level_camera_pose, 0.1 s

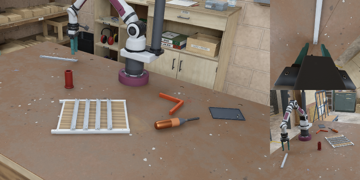R -338 623 1689, 1 100 0, 17 0 99, 44. Camera 690, 3 46 89, 100 -6 0
R415656672501600500517500599044

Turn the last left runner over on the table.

R415656672501600500517500599041
